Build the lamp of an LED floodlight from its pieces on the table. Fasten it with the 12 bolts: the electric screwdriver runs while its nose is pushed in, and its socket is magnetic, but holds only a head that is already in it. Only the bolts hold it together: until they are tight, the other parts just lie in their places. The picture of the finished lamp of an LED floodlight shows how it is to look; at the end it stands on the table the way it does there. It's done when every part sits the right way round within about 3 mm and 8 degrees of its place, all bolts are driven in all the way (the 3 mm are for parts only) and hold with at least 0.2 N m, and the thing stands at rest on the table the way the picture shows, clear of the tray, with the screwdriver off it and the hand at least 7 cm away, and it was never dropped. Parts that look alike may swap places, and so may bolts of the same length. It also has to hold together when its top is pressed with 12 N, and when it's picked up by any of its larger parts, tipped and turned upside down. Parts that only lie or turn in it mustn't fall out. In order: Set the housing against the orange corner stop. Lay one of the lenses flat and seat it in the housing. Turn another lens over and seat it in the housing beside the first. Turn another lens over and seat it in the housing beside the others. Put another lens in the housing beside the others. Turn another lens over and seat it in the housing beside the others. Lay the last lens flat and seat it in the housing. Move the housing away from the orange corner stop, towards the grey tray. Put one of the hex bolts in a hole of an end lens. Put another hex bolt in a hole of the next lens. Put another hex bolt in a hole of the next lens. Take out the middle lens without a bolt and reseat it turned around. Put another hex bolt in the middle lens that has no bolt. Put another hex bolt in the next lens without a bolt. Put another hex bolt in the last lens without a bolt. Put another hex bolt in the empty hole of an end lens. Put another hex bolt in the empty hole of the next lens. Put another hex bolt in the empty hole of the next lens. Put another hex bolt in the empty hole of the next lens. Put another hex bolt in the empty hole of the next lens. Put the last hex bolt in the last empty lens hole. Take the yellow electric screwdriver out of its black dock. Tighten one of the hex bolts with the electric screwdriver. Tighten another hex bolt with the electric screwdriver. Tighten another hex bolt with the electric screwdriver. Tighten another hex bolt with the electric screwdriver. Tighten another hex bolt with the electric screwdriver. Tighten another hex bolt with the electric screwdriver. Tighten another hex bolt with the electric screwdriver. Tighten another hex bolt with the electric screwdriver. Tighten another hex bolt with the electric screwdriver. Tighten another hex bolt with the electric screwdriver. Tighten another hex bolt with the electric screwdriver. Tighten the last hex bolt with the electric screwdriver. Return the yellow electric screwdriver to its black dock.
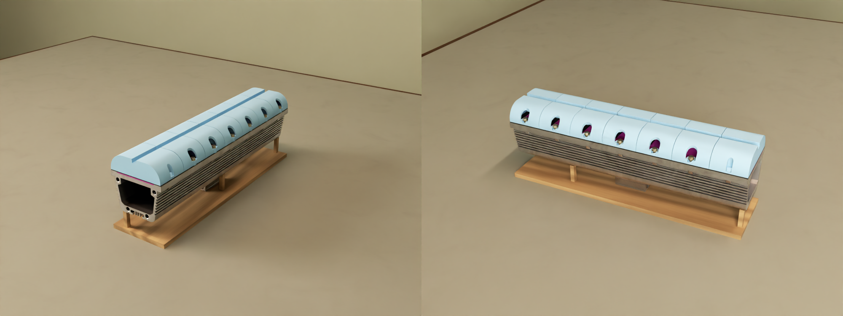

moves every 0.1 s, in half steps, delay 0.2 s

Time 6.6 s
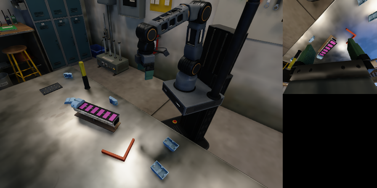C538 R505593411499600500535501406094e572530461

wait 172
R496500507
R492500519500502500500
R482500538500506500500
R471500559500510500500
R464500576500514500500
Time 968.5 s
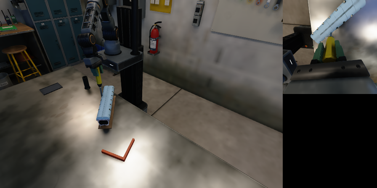C538 R437612440518598490456499410030e433523519

hold
hold
hold
hold
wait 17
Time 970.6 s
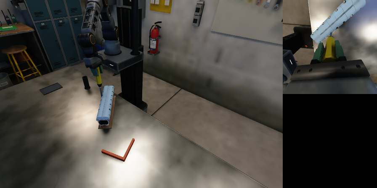C538 R437612440518598490456499410030e433523519

R502508501
R502498501
R500484500
R501472498
R502464487
R504476462
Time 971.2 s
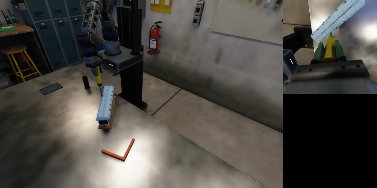C538 R437610440518598491456499410030e434522521

R503492445
R500502452
R502504472
R501500488
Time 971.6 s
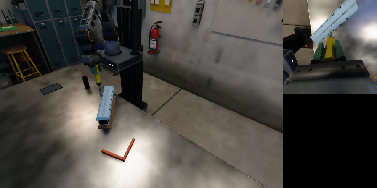C538 R438606432518598491455500410030e433526514

R499498497
hold
hold
hold
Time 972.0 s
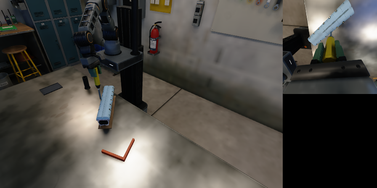C538 R438607429518598491455500410030e433528513

hold
hold
hold
hold
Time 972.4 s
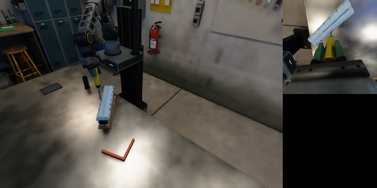C538 R438607429518598491455499410030e433528513

hold
hold
hold
hold
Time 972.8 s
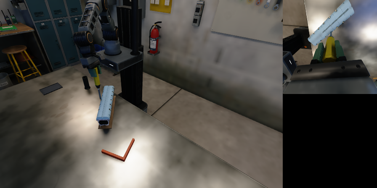C538 R438607429518598491455499410030e433528513

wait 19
R500504500
R500508500
R500510500
R500508500
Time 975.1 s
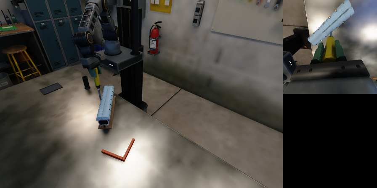C538 R438608429518598491455500410030e433528513

R500506500
R500506500
R499506502
R500506500
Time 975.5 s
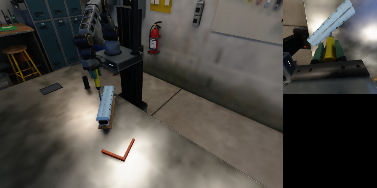C538 R438610429518598491455500410030e433529512

R500506500
hold
hold
hold
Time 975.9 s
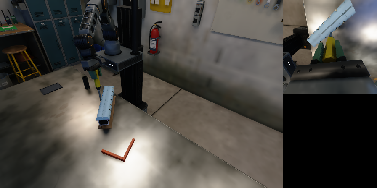C538 R438610429518598491455500410030e433529512

hold
hold
hold
hold
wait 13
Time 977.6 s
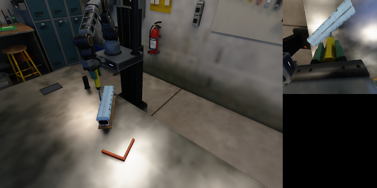C538 R438610429518598491455500410030e433529512

hold
hold
hold
hold
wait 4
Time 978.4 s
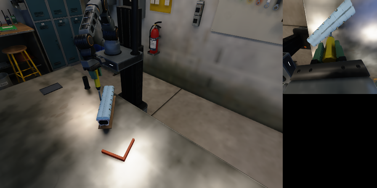C538 R438610429518598491455500410030e433529512

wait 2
R500508500
R500510500
R500510500
R500510500
R500512500
hold
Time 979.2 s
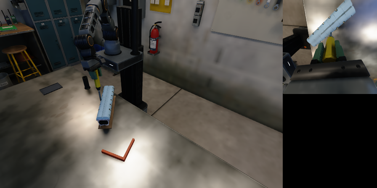C538 R438610429518598491455499410030e433529512

R500512500
hold
R500512500
hold
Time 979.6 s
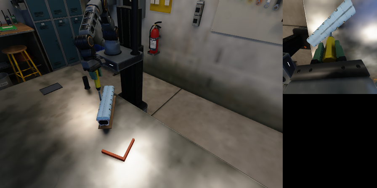C538 R438611429518598491455499410030e433529512

R500514500
hold
hold
hold
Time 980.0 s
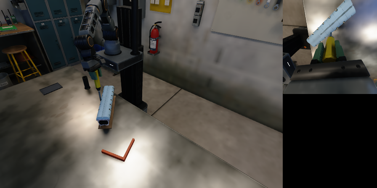C538 R438611429518598491455499410030e433529511

hold
hold
R500514500
hold
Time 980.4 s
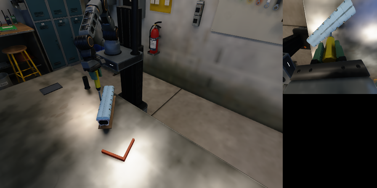C538 R438611429518598491455499410030e433529511

hold
hold
R500514500
hold
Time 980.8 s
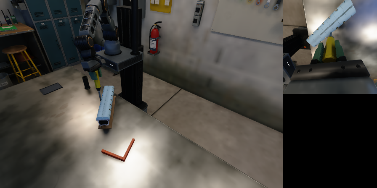C538 R438611429518598491455499410030e433529511

hold
hold
R500514500
hold
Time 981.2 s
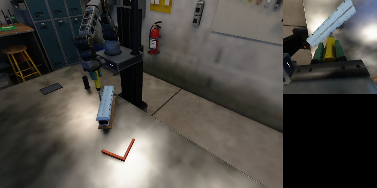C538 R438612429518598491455499410030e433529511

hold
R500514500
hold
hold
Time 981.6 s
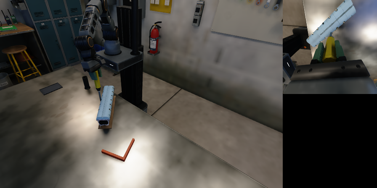C538 R438612429518598491455499410030e433529511

R500514500
hold
R502514501
hold
